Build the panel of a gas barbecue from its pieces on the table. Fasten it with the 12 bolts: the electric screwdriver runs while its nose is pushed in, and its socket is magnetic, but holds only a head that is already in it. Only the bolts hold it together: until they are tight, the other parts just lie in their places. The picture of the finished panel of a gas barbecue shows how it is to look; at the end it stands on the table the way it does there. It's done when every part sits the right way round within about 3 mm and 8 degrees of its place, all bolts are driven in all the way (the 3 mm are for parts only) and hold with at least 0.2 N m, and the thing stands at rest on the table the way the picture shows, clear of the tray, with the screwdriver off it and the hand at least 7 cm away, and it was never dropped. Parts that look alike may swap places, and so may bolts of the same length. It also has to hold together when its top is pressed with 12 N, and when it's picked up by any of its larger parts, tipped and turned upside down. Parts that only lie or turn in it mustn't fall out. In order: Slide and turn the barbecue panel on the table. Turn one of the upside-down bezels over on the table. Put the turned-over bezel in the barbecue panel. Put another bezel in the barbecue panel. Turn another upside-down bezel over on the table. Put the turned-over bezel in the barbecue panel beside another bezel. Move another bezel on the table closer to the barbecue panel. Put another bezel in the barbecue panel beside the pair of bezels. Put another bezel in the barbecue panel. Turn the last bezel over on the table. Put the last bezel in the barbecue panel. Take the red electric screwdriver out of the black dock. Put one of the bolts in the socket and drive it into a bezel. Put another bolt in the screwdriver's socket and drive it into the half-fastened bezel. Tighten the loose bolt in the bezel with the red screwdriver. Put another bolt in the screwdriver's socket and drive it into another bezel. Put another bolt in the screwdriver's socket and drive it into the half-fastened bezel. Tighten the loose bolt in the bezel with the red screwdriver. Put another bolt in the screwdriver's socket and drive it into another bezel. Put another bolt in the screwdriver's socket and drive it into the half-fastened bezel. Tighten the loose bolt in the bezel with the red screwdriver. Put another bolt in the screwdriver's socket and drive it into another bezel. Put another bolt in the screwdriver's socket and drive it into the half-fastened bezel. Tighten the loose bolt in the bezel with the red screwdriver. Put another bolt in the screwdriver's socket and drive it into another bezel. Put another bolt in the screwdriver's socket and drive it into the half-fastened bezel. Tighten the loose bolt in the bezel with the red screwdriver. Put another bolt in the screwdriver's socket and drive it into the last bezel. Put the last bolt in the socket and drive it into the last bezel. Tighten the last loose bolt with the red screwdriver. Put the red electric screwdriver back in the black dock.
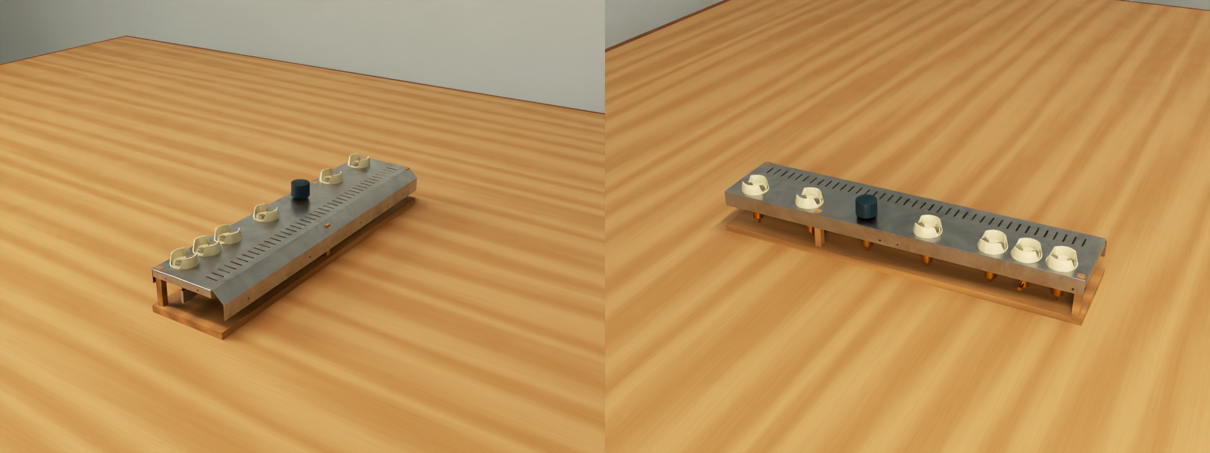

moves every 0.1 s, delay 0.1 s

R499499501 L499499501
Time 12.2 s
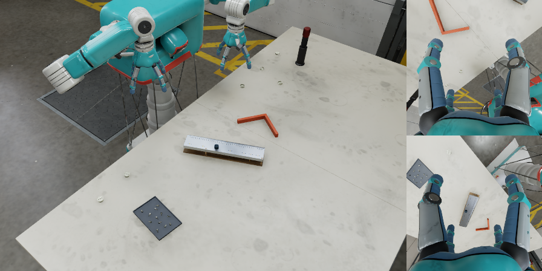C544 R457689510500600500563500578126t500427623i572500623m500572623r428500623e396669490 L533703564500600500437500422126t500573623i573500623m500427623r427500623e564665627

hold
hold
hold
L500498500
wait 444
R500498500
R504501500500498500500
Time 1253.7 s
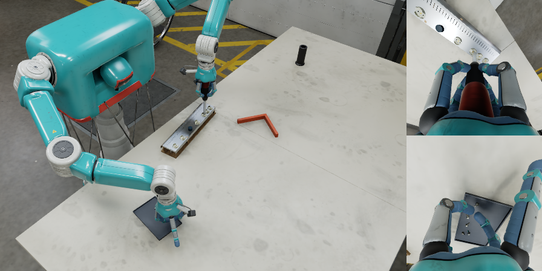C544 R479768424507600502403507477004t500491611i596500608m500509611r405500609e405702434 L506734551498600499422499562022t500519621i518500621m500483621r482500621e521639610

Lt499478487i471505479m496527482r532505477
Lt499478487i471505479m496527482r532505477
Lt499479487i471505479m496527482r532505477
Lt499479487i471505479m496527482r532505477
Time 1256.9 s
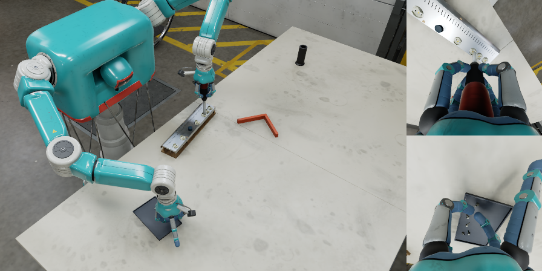C544 R479768424506600502403507477004t500491611i596500608m500509611r405500609e405702434 L504734549502600505422498562022t500519621i518500621m500483621r482500621e520638603

L491502487512500492500t499478486i471505479m496527482r531505478
L492503488512500493500t499478486i471505479m496527482r532505477
L492504489511500493500i471505479m496526482r532505477e485502458
L493505490510500494500i471505479m496526482r532505477
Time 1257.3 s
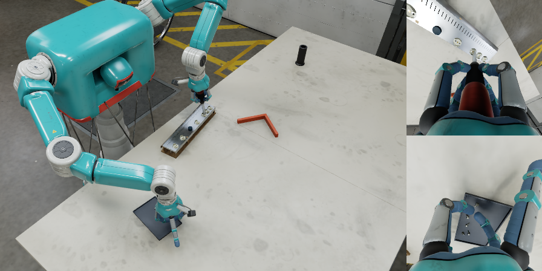C544 R479768424507600502403507477004t500491611i596500608m500509611r405500609e405702434 L501734544512596523421495562022t500519621i518500621m500483621r482500621e516637584

L495504493507501496500t499479487i471505479m496526483r532505478
L497503497504501498500t499478487i471505480m496526483r531505479
L499501500501500499500i471505479m496526482r531505478
Li471505479m496527482r532505477
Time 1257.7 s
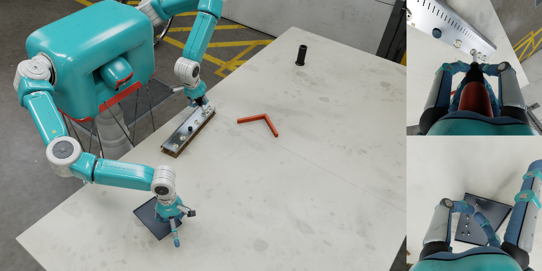C544 R479768424507600502403507477004t500491611i596500608m500509611r405500609e405702434 L499736541519592534421493561022t500519621i518500621m500483621r482500621e511638572

L499499501i471505479m496526482r532505477
L499497501t499478487i471505480m496526483r532505478
L499496500i471505480m496526483r532505478
L499494500t499478486i471505479m496527482r532505477
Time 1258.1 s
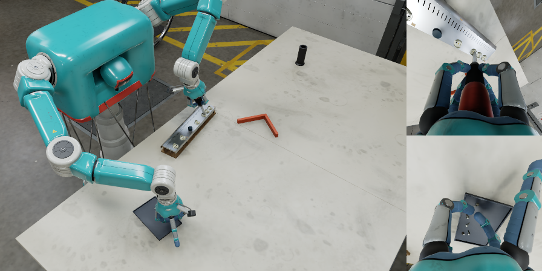C544 R479768424506600502403507477004t500491611i596500608m500509611r405500609e405702434 L499735541519592534421494561022t500519621i518500621m500483621r482500621e511638572

L500492501497500501500i471505479m496527482r532505477
L501491503495500503500i471505479m496527482r532505477
L503491507492500505500i471505479m496527482r532505477
L505491510489500507500i471505479m496527482r532505477
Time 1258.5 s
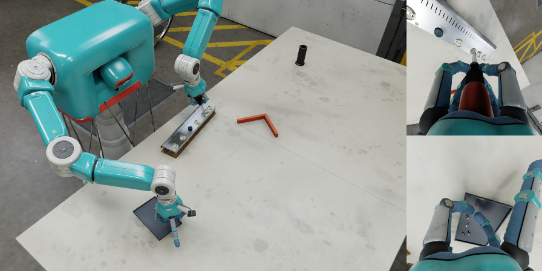C544 R479768424506600502403507477004t500491611i596500608m500509611r405500609e405701434 L499733541517594531421494561022t500519621i518500621m500483621r482500621e512636576

L505493511487500508500i471505479m496527482r532505477
L506494512486500508500i471505479m496527482r532505477e511499544
L506495512487500507500i471505479m496527482r532505477
L505496511489500506500i471505479m496527482r532505477
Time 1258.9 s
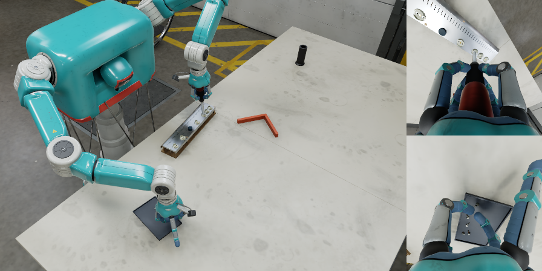C544 R479768424506600502403507477004t500491611i596500608m500509611r405500609e405701434 L502731545506599512422497562022t500519621i518500621m500483621r482500621e518635594

L504498508492500505500i471505479m496527482r532505477
L502498505495500503500i471505479m496527482r532505477
L501498502497500501500i471505479m496527482r532505477
Li471505479m496527482r532505477
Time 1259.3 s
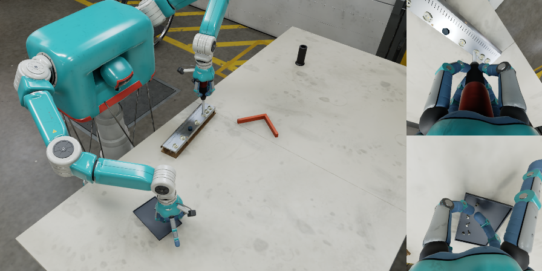C544 R479768424506600502403507477004t500491611i596500608m500509611r405500609e405701434 L504731548498600499422499562022t500519621i518500621m500483621r482500621e520637607

Li471505479m496527482r532505477
Li471505479m496527482r532505477
Li471505479m496527482r532505477
Li471505479m496527482r532505477
Li471505479m496527482r532505477
Li471505479m496526482r532505477
Li471505479m496526482r532505477
Li471505479m496527482r532505477
Li471505479m496527482r532505477
Li471505479m496527482r532505477
Li471505480m496526483r532505477
Li471505480m496526483r532505477
Li471505479m496527482r532505477
Li471505479m496527482r532505477
Li471505479m496527482r532505477
Li471505480m496526483r532505477
Lt499477486i471505480m496526483r532505477
Li471505479m496527482r532505477
Li471505479m496527482r532505477
Li471505479m496527482r532505477
Li471505479m496527482r532505477
Li471505480m496527483r532505477
Li471505480m496527483r532505477
Li471505479m496527482r532505477
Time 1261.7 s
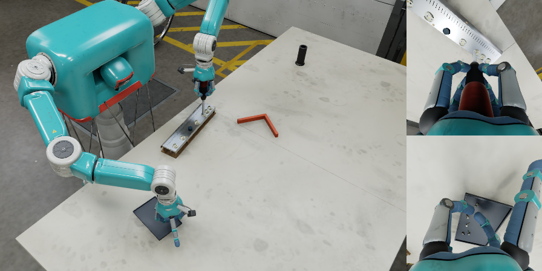C544 R479768424506600502403507477004t500491611i596500608m500509611r405500609e405701434 L504731548498600498422500562022t500519621i518500621m500483621r482500621e520638608

Li471505479m496527482r532505477
Li471505479m496527482r532505477
Li471505479m496527482r532505477
Li471505479m496527482r532505477
Li471505479m496527482r532505477
Li471505479m496527482r532505477
Li471505479m496527482r532505477
Li471505479m496527482r532505477
Li471505479m496527482r532505477
Li471505479m496527482r532505477
Li471505480m496527482r532505477
Li471505480m496527482r532505477
Li471505480m496527482r532505477
Li471505479m496527482r532505477
Li471505480m496527482r532505477
Li471505480m496527482r532505477
Li471505480m496527482r532505477
Li471505480m496527482r532505477
Li471505480m496527482r532505477
Li471505480m496527482r532505477
Li471505480m496527482r532505477
Li471505480m496527482r532505477
Li471505480m496527482r532505477
Li471505480m496527482r532505477
Li471505480m496527482r532505477
Li471505480m496527482r532505477
L498498501501500500500i471505480m496527482r532505477
L498499501i471505480m496527482r532505477
L499500500i471505480m497527482r532505477
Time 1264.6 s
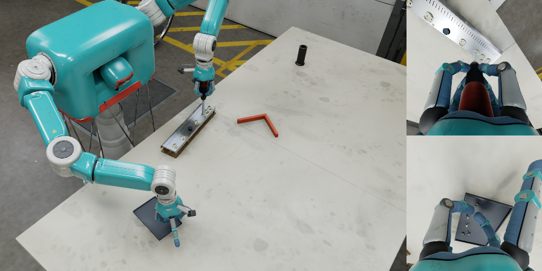C544 R479768424506600502403507477004t500491611i596500608m500509611r405500609e405701434 L504731549498600499422499562022t500519621i518500621m500483621r482500621e520637608

L500501500i471505480m497527482r532505477
L500500501i471505480m497527482r532505477
L499500501i471505480m497527482r532505477
Li471505480m497527482r532505477
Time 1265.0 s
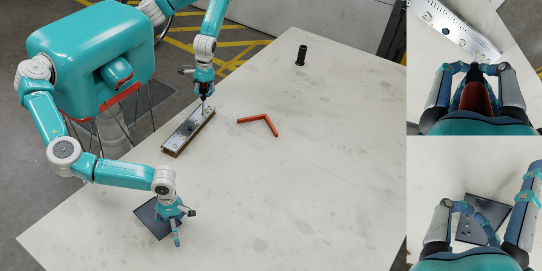C544 R479768424506600502403507477004t500491611i596500608m500509611r405500609e405701434 L504732548498600499422499562022t500519621i518500621m500483621r482500621e521638607

L499499501i471505480m497527482r532505477
L499499501i471505480m497527482r532505477
Li471505480m497527482r532505477
Lt499478486i471505480m497527482r532505477
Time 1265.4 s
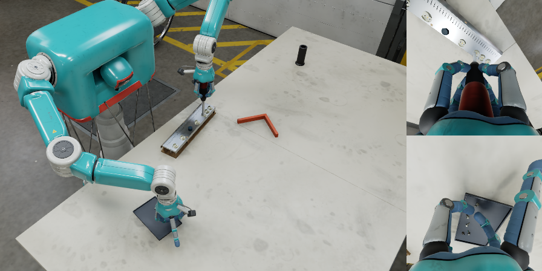C544 R479768424506600502403507477004t500491611i596500608m500509611r405500609e405701434 L504732548498600499422499563022t500519621i518500621m500483621r482500621e521638607

Lt499478486i471505480m497527482r532505477
Li471505480m497527482r532505477
Li471505480m497527482r532505477
Li471505480m497527482r532505477
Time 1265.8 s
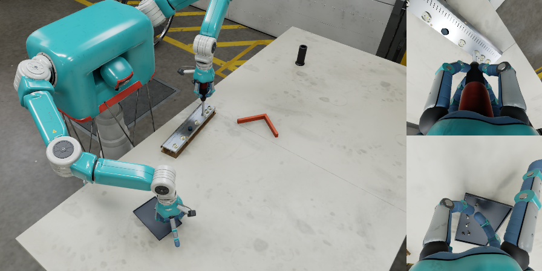C544 R479768424506600502403507477004t500491611i596500608m500509611r405500609e405701434 L504732549498600499422499562022t500519621i518500621m500483621r482500621e521638607

Li471505480m497527482r532505477
Li471505480m497527482r532505477
Li471505480m497527482r532505477
L499499501i471505480m497527482r532505477
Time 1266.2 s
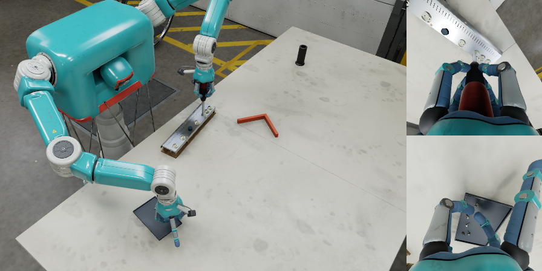C544 R479768424506600502403507477004t500491611i596500608m500509611r405500609e405701434 L504732549498600499422499562022t500519621i518500621m500483621r482500621e521638607

Li471505480m497527482r532505477
Li471505480m497527482r532505477
Lt499478486i471505480m497527482r532505477
Lt499478486i471505480m497527482r532505477
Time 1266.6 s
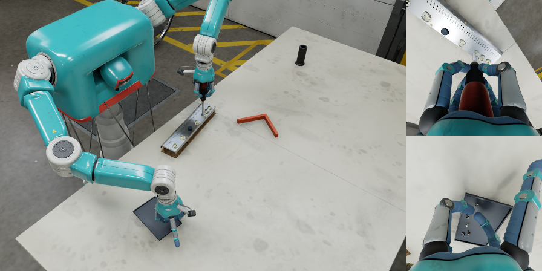C544 R479768424506600502403507477004t500491611i596500608m500509611r405500609e405701434 L504733549498600499422499562022t500519621i518500621m500483621r482500621e521638607

Lt499478486i471505480m497527482r532505477
Lt499478486i471505480m497527482r532505477
Lt499478486i471505480m497527482r532505477
Lt499478486i471505479m497527481r532505477
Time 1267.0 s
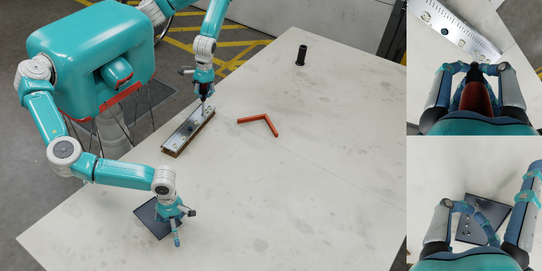C544 R479768424506600502403507477004t500491611i596500608m500509611r405500609e405701434 L504733549498600499422499562022t500519621i518500621m500483621r482500621e521638607

Lt499478486i471505479m497527481r532505477
L499498500t499478486i471505480m497527482r532505477
Lt499478486i471505480m497527482r532505477
L499499500t499478486i471505480m497527482r532505477
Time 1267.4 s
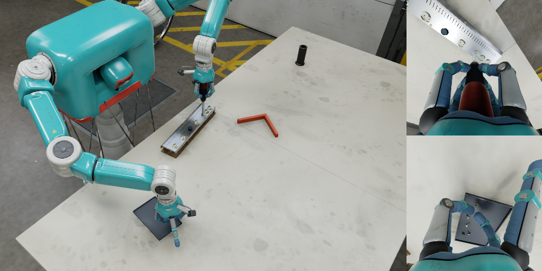C544 R479768424506600502403507477004t500491611i596500608m500509611r405500609e405701434 L504733549498600499422499562022t500519621i518500621m500483621r482500621e521638607

Lt499478486i471505480m497527482r532505477
Lt499478486i471505480m497527482r532505477
Lt499478486i471505480m497527482r532505477
Lt499478486i471505480m497527482r532505477
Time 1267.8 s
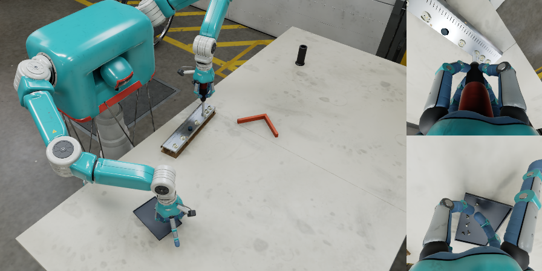C544 R479768424506600502403507477004t500491611i596500608m500509611r405500609e405701434 L504733548498600499422499562022t500519621i518500621m500483621r482500621e521638606

L500498501500500501500t499478486i471505480m497527482r532505477
Lt499478486i471505480m497527481r532505477
Lt499478486i471505480m497527481r532505477
Lt499478486i471505480m497527481r532505477
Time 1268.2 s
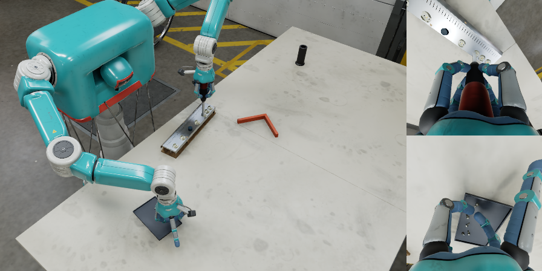C544 R479768424506600502403507477004t500491611i596500608m500509611r405500609e405702434 L504733549498600500422498562022t500519621i518500621m500483621r482500621e521639607

Lt499478486i471505480m497527482r532505477
Lt499478486i471505480m497527482r532505477
Lt499478486i471505480m497527482r532505477
Lt499478486i471505480m497527481r532505477
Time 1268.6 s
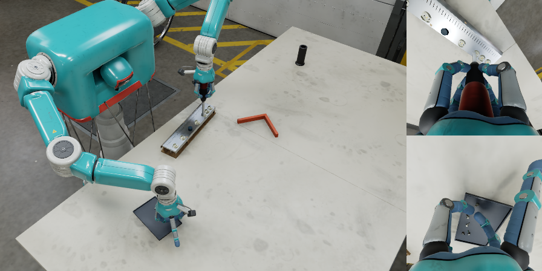C544 R479768424506600502403507477004t500491611i596500608m500509611r405500609e405701434 L504733549498600500422498562022t500519621i518500621m500483621r482500621e521639607

Lt499478486i471505480m497527481r532505477
Lt499478486i471505480m497527481r532505477
Lt499478486i471505480m497527482r532505477
Li471505480m497527482r532505477
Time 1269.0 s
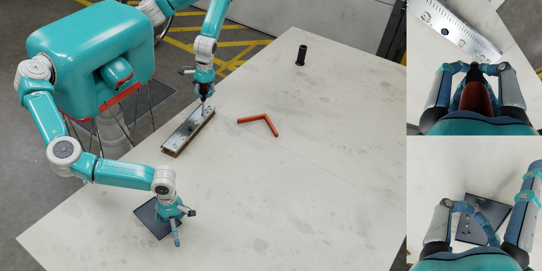C544 R479768424506600502403507477004t500491611i596500608m500509611r405500609e405701434 L504733549498600499422498562022t500519621i518500621m500483621r482500621e521639607

Li471505480m497527481r532505477
Li471505480m497527481r532505477
Li471505480m497527481r532505477
Li471505480m497527481r532505477
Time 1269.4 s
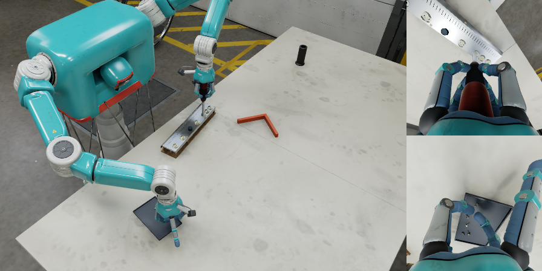C544 R479768424506600502403507477004t500491611i596500608m500509611r405500609e405701434 L504733549498600499422498562022t500519621i518500621m500483621r482500621e521639607

Li471505480m497527481r532505477
Li471505480m497527481r532505477
Li471505480m497527481r532505477
Li471505480m497527481r532505477
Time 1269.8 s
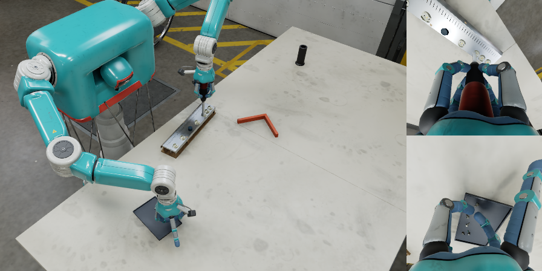C544 R479768424506600502403507477004t500491611i596500608m500509611r405500609e405701434 L504733549498600500422498562022t500519621i518500621m500483621r482500621e521639607

Li471505480m497527481r532505477
Li471505480m497527481r532505477
Li471505480m497527481r532505477
Li471505480m497527481r532505477
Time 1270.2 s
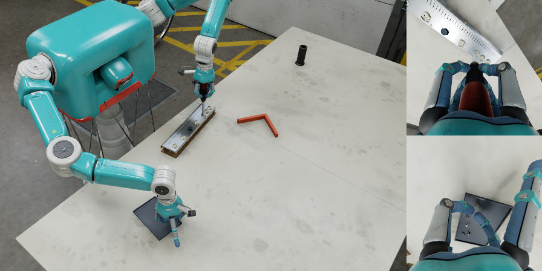C544 R479768424506600502403507477004t500491611i596500608m500509611r405500609e405701434 L504733549498600500422498562022t500519621i518500621m500483621r482500621e521639607

Li471505480m497527481r532505477
Li471505480m497527481r532505477
Li471505480m497527481r532505477
Li471505480m497527481r532505477
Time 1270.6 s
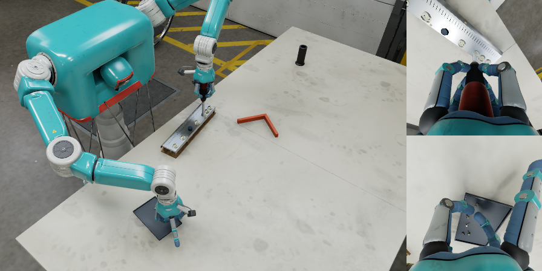C544 R479768424506600502403507477004t500491611i596500608m500509611r405500609e405701434 L504733549498600500422498562022t500519621i518500621m500483621r482500621e521639607

Li471505480m497527481r532505477
Li471505480m497527481r532505477
Li471505480m497527481r532505477
Li471505480m497527481r532505477
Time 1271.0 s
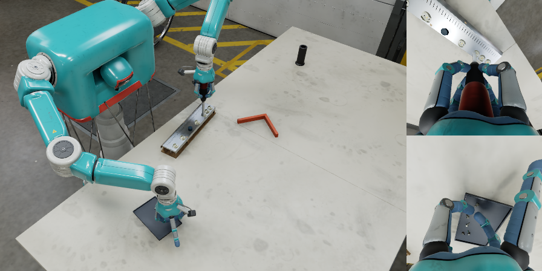C544 R479768424506600502403507477004t500491611i596500608m500509611r405500609e405701434 L504733549498600500422498562022t500519621i518500621m500483621r482500621e521639607

Li471505480m497527481r532505477
Li471505480m497527481r532505477
Li471505480m497527481r532505477
Li471505480m497527481r532505477
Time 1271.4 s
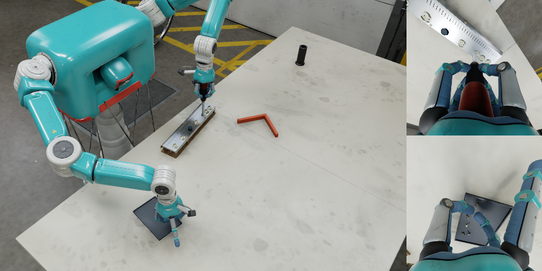C544 R479768424506600502403507477004t500491611i596500608m500509611r405500609e405701434 L504733549498600500422498562022t500519621i518500621m500483621r482500621e521639607

Li471505480m497527481r532505477
Li471505480m497527481r532505477
Li471505480m497527481r532505477
Li471505480m497527481r532505477
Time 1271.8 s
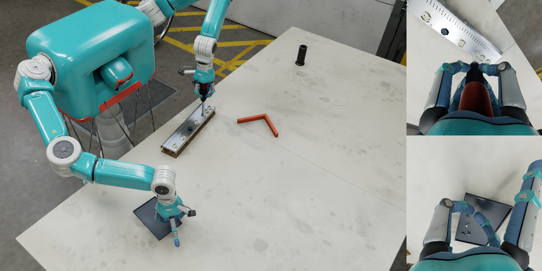C544 R479768424506600502403507477004t500491611i596500608m500509611r405500609e405701434 L504733549498600500422498562022t500519621i518500621m500483621r482500621e521639607

Li471505480m497527481r532505477
Li471505480m497527481r532505477
Li471505480m497527481r532505477
L499500500i471505480m497527481r532505477
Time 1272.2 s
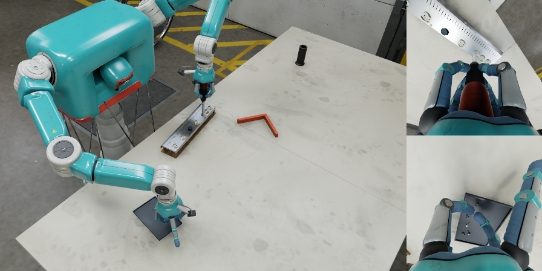C544 R479768424506600502403507477004t500491611i596500608m500509611r405500609e405701434 L504733549498600500422498562022t500519621i518500621m500483621r482500621e521639607

L499501500i471505480m497527481r532505477
L499502501i471505480m497527481r532505477
L499503501i471505480m497527481r532505477
L499503501i471505480m497527481r532505477
